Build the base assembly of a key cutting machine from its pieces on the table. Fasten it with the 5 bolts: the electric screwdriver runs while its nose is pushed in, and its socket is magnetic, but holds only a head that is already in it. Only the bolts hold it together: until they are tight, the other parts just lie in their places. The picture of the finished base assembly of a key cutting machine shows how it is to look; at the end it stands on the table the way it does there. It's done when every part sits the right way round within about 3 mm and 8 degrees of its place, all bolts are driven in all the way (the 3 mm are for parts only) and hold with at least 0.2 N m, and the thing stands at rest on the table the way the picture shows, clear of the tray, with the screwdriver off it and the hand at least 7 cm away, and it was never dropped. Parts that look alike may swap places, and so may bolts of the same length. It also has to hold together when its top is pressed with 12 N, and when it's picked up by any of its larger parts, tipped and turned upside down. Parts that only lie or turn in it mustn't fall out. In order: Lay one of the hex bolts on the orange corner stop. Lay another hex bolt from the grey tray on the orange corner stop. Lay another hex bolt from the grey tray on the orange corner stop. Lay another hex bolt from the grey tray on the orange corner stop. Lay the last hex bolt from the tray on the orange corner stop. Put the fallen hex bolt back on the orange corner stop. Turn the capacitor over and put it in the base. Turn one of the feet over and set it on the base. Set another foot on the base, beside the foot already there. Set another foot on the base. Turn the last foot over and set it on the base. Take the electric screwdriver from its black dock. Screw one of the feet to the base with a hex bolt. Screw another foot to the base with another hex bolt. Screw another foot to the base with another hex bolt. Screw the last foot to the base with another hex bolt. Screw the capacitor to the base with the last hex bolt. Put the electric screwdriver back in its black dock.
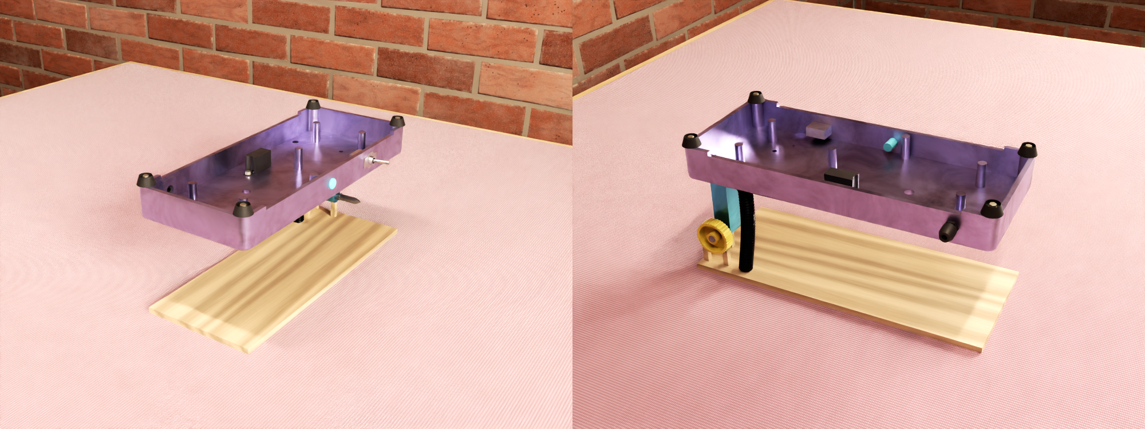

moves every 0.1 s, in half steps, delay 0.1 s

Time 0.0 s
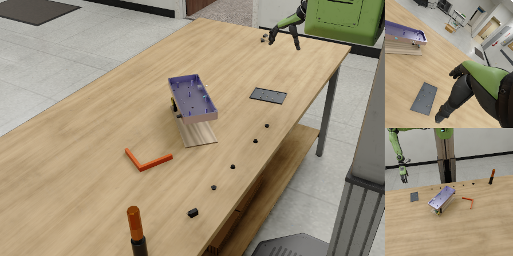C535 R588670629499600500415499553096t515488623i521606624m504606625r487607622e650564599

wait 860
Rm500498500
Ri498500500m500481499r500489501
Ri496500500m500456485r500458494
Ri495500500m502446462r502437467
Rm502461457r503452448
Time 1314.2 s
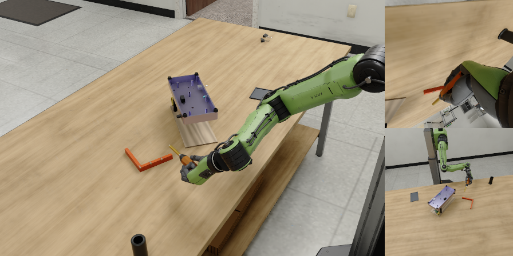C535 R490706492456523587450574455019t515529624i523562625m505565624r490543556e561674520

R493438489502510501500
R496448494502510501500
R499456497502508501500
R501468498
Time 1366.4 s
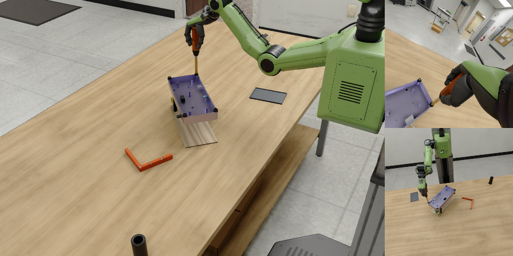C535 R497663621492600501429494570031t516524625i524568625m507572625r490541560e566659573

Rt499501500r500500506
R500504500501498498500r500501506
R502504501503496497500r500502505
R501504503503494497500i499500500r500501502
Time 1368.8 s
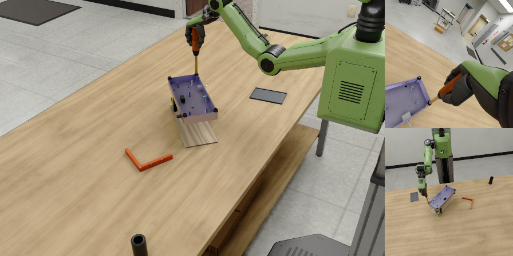C535 R498663622495600504425494566022t515529624i524565625m506566625r490540562e566659573

Rt503531488r500500497
Rr500501497
hold
Rr500501498
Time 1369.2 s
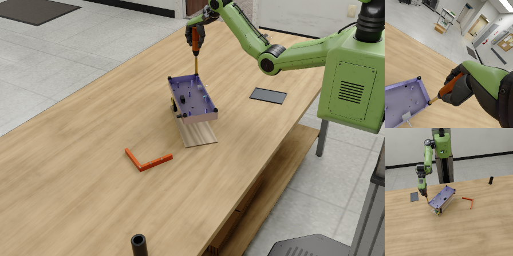C535 R498663622495600504425494566021t515529624i525564625m505566625r490541558e566659573

Rr500501498
hold
Rr500501499
hold
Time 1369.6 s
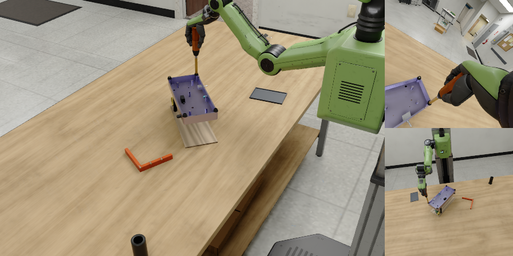C535 R498663622495600504425494566021t515529624i525564625m505566625r490542556e566659573

hold
hold
R497500501
R500496500500500500500i497485495
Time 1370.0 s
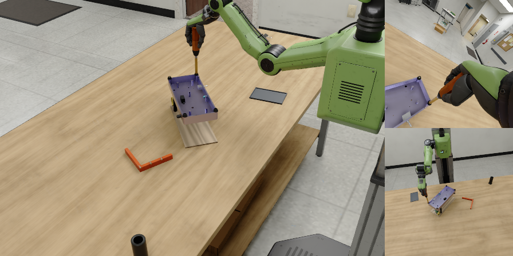C535 R498663622495600504425494566021t515529624i525564625m505566625r490543556e566659573

R500494500
R499490502
R500486500
R500482500t502531488
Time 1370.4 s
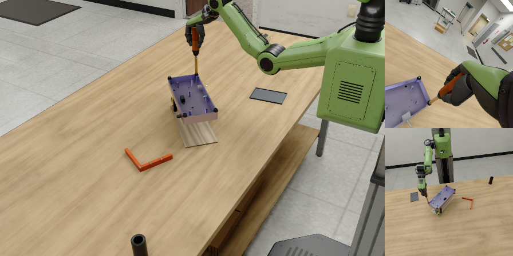C535 R497663622496600503425495566021t516529624i524565625m505566625r490543556e566658573

R501482498
R501486498m501485494
hold
R500494500
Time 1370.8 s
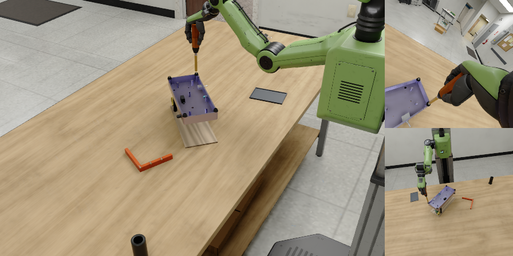C535 R497660622495600504425494566022t515529624i524565625m506566625r490543556e565657574

hold
hold
hold
hold
hold
hold
Rt503531488
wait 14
Rt504531488
hold
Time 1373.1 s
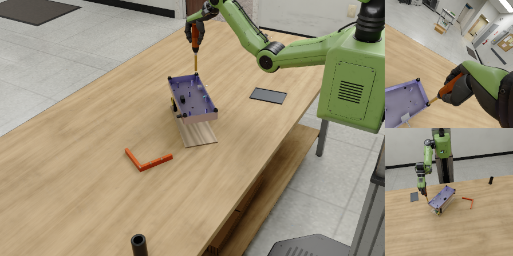C535 R497659622495600504425494566022t515528624i524565625m507566626r490543556e565656574

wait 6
Rt502531487
hold
Rt502531488
hold
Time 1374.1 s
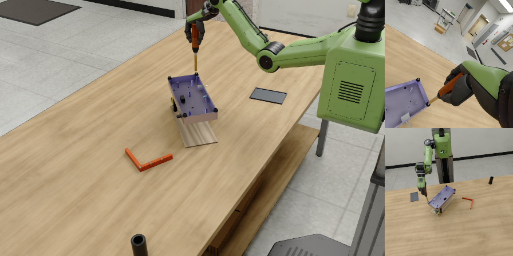C535 R497659622495600504425494566022t517528624i525565625m507566626r490543556e565656574

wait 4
Rt501531488
hold
hold
hold
Rm499484493
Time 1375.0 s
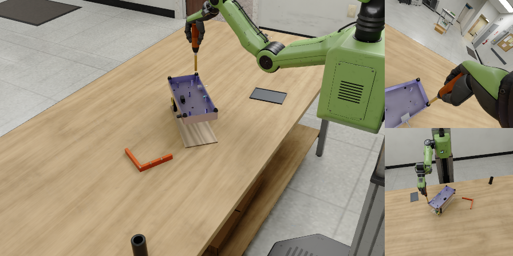C535 R497659622495600504425494566022t515528624i524565625m507566626r490543556e565656574

Rt503531488
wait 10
Ri496484494
hold
hold
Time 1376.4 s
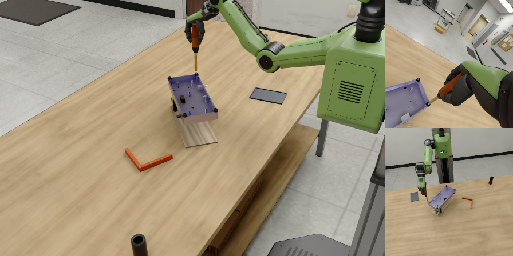C535 R497659622495600504425494566022t515529624i524565625m506566626r490543556e565656574

Ri498484495
hold
hold
hold
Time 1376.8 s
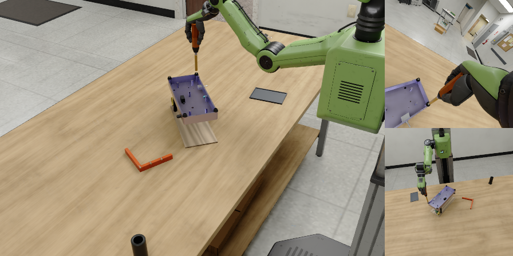C535 R497659622495600504425494566022t516528624i523565625m506566625r490543556e565656574

Rt501531488i498484494
hold
hold
hold
